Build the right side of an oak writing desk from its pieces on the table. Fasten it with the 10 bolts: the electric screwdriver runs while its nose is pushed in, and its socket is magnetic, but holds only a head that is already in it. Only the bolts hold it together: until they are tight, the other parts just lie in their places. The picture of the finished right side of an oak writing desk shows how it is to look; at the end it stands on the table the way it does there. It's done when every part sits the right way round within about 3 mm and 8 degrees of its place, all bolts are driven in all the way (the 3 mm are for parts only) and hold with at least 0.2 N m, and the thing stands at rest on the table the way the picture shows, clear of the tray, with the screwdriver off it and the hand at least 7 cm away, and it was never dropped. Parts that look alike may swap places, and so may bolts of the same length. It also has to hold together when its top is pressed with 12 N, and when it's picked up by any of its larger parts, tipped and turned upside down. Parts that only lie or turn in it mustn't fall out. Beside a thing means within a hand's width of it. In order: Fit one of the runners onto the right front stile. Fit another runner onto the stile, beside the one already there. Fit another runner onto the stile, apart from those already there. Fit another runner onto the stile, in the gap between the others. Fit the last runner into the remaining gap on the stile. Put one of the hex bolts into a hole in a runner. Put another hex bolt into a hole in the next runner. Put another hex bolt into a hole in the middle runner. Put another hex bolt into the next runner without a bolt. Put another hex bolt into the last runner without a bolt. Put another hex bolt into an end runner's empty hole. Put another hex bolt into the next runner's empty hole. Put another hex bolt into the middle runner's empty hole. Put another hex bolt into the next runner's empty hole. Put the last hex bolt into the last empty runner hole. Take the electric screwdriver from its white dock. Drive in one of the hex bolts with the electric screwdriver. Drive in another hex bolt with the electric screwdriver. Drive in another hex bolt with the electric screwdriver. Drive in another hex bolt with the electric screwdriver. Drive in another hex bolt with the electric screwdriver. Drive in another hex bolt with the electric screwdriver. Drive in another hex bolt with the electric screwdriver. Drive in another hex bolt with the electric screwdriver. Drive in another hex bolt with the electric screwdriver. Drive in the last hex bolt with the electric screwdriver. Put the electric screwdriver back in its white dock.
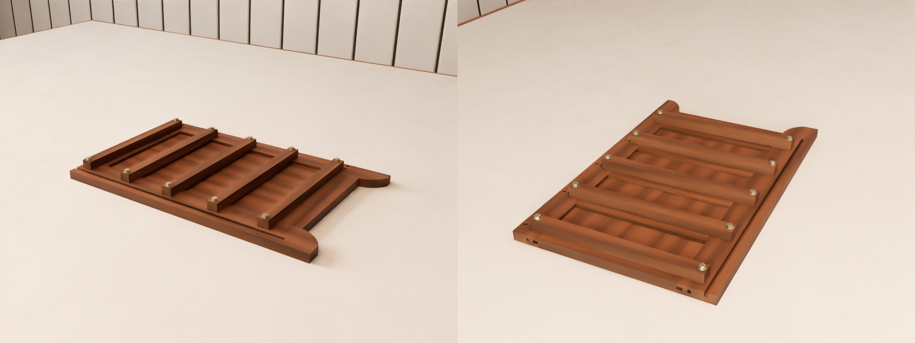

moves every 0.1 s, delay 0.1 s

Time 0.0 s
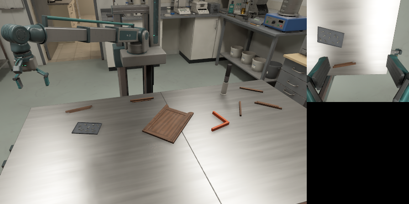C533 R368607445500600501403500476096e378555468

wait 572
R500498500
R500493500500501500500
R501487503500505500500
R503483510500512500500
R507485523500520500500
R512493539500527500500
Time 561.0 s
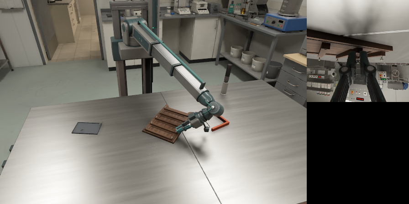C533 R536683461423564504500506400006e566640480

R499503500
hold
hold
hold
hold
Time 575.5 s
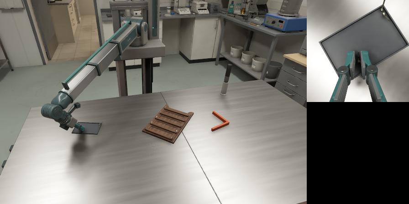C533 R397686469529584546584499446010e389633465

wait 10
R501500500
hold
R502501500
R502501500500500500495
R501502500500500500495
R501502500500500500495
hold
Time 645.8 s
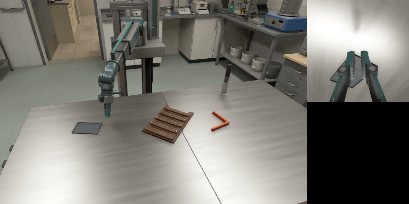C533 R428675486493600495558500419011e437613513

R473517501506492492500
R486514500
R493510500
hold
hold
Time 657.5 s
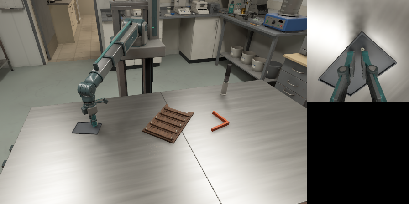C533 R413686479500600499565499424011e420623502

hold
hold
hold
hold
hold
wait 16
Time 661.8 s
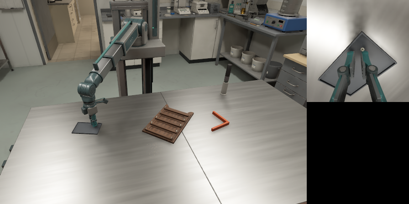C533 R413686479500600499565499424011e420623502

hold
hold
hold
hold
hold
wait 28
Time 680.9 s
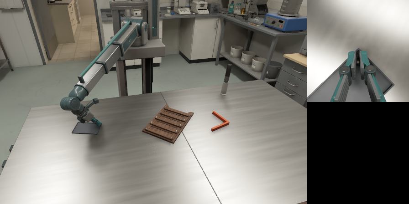C533 R419685481539584537570499429006e404631482

R526475504488496512500
R543473507485496515500
R556475508484495516500
R563479510484496515500
R565483511484496514500
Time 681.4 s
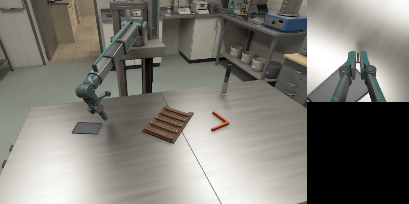C533 R435676483521595523574500433006e428617493

R566487512485496513500
R566489512486496512500
R565489512487497511500
R565489512487497510500
R566489511487497510500
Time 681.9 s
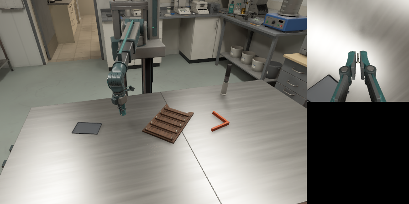C533 R461671488503600505577501436006e459610509

R568491510487497510500
R570495511487497509500
R571497512488497509500
R571498513488497509500
R571497513488497509500
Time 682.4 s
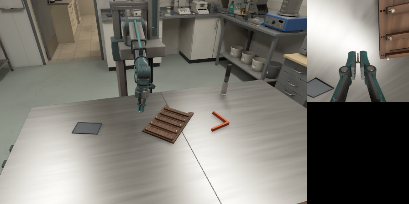C533 R488669492489599488580501439006e489608523

R570498514487497509500
R569499514487496509500
R569501514487496509500
R569502513487496509500
R569503512486497509500
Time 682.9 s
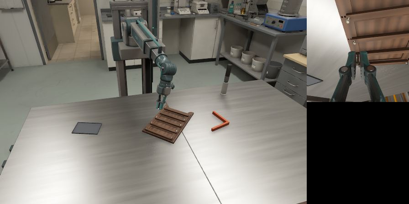C533 R515669498478593470582501443006e517611536

R569505511485497509500
R568507511484496510500
R567511511483496511500
R566514512481495512500
R561516511480495512500
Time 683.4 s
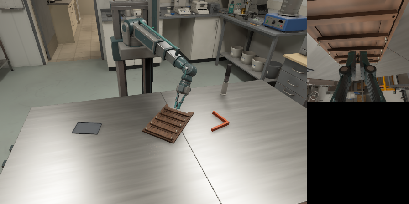C533 R542672502467580449585502447006e545620549

R547518508481495511500
R532518505485496508500
R517517502490497505500
R509514501
hold
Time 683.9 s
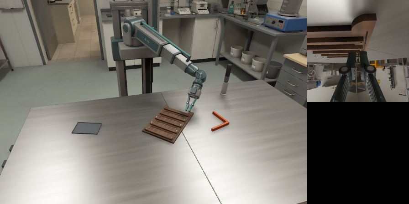C533 R555679504461564433587501451006e559633557

R501504501500500500500
hold
hold
R500500500
hold
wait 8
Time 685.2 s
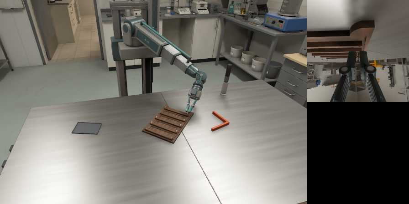C533 R555680504461564433587501451006e559634557

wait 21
R500501500
R501503499
R501505499
R501507498
R501507498
R501506498
R501505499
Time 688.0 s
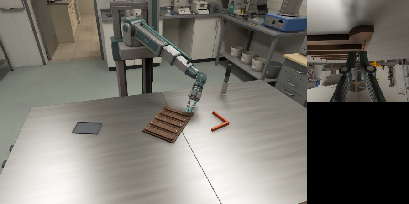C533 R555682503461564433587501451006e560636557

R501504499
R501503500
R501503500
R501504500
R500499500
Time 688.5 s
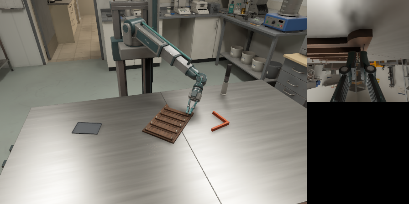C533 R556683503461564433587501451006e560637557

hold
hold
hold
hold
hold
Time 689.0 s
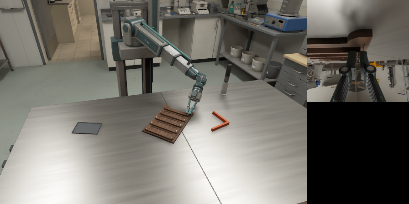C533 R556683503461564433587501451006e560637557

hold
hold
hold
hold
hold
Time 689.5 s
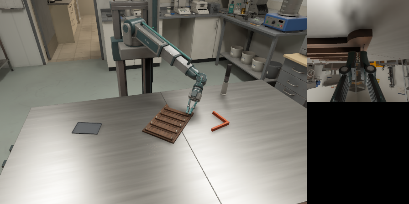C533 R556683503461564433587501451006e560637557

hold
hold
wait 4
R501500500
hold
hold
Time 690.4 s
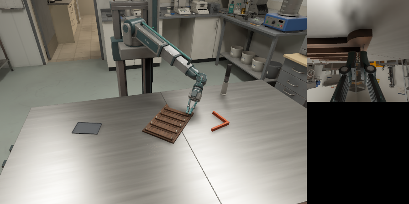C533 R556683503461564433587501451006e560637557

R501501500
hold
R500502500
R499502500
R499503500
R499503500
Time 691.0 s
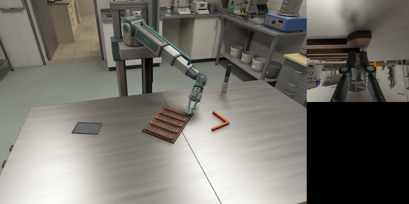C533 R556684503461564433587501451006e560637557

R500503501
hold
hold
hold
hold
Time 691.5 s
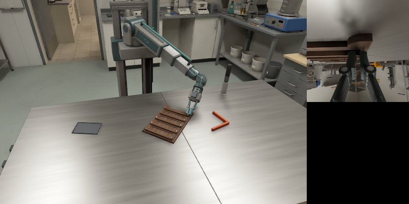C533 R556684503461564433587501451006e560638557

hold
hold
hold
hold
hold
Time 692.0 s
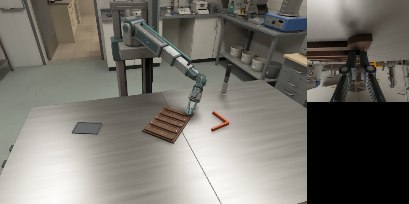C533 R556684503461564433587501451006e560638557

R500500500500500500504
hold
hold
hold
hold
hold
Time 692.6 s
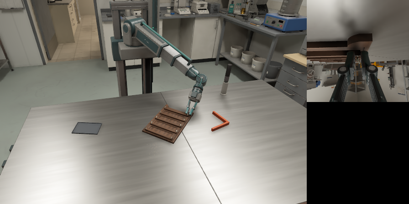C533 R556684503461564433587501451011e560638557

hold
hold
hold
hold
hold
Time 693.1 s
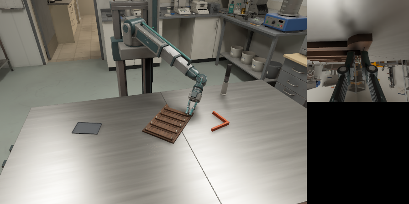C533 R556684503461564433587501451011e560638557

hold
hold
hold
hold
hold
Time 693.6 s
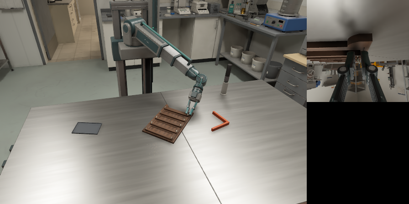C533 R556684503461564433587501451011e560638557

hold
hold
hold
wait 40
R500497499
R500492499
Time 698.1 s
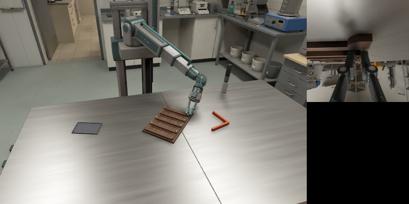C533 R556684503461564433587501451011e560638557

R501482501501503499500
R504467505504508498500
R509452510506514496500
R515442517508518494500
R522439524509521493540
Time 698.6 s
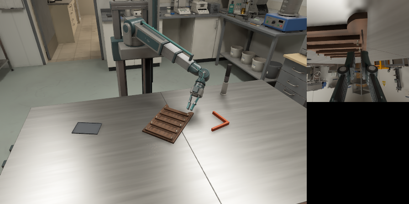C533 R558671506457569442581501441011e565625555

R528441530510522492540
R533444533509523491540
R537447535508522491536
R538451537508522491500
R539454538507522491500
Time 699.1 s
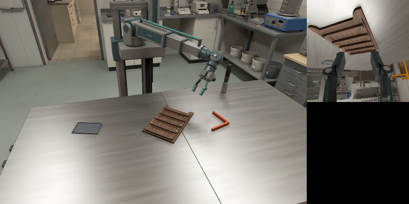C533 R571649518452580464560501420054e578600554

R540457540507522490500
R542458540506522489500
R544460542505522489500
R546464543505522489500
R547467544504522489500
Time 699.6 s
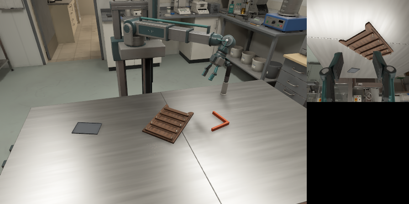C533 R587632534456589484534500406054e591582557

R549469545504523488500
R551470545503523487500
R554472545502524487500
R555474546501525486500
R555477548500527486500
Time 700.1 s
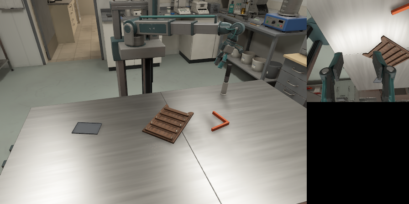C533 R608620552470595499504500400054e603569565

R554480548499529484500
R554487547497533482500
R549494541496533481500
R538501532495531483500
R524506521496524487500
